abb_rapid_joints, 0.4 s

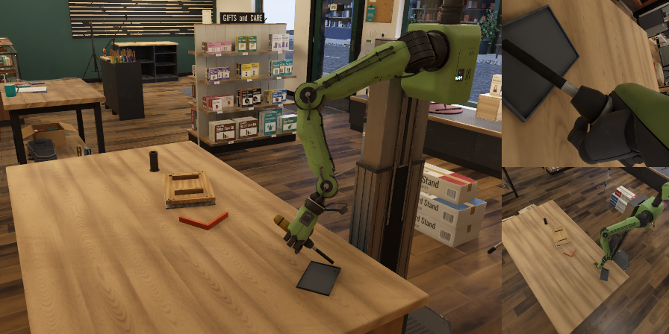R joints -55 50 89 -51 83, 26 -558 45, -48 -13 -87, 53 -83 -17, 0, tips 35 65 102, 20 39 66, 6 38 66, -10 36 60. Torso joints 850. Base. Camera 1005 -1273 750, -81 47 -34, 49 87 1
MoveAbsJ [-54.9,49.9,89.5,-51.4,83.4], vmax, fine, tool0;
g_MoveTo 0.0;
Set_thumb [35.0,64.6,102.2];
Set_index [20.2,39.0,66.1];
Set_middle [5.5,38.1,65.9];
Set_ring [-9.9,35.8,59.7];
Set_torso [849.7];
Set_base [0.0,0.0,0.0];

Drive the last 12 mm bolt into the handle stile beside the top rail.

MoveAbsJ [-55.0,50.2,88.9,-50.2,83.4], vmax, fine, tool0;
Set_thumb [34.7,65.4,101.7];
Set_index [20.3,47.0,57.2];
Set_middle [5.2,46.1,59.8];
Set_ring [-10.3,43.3,53.3];
Set_base [0.2,0.0,0.0];
